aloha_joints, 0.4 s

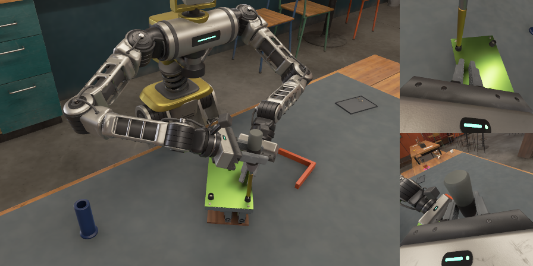R joints 60 61 -59 95 -55 40 -53, 551 -176 230, 46 82 -34, 87 -49 0, 33. L joints 62 8 -75 83 -125 48 7, 497 -157 93, 32 -67 -67, -90 -43 0, 13. Torso joints 357. Base. Camera 998 -710 785, -64 50 -59, 61 79 1
[1.076, 0.144, -1.316, 1.450, -2.175, 0.836, 0.126, 0.12, 1.053, 1.057, -1.034, 1.654, -0.954, 0.690, -0.932, 0.30, 0.357, 0.000, 0.000, 0.000]

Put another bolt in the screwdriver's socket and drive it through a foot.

[1.076, 0.145, -1.316, 1.452, -2.176, 0.836, 0.127, 0.11, 1.041, 1.055, -1.032, 1.651, -0.950, 0.686, -0.945, 0.21, 0.357, 0.000, 0.000, 0.000]
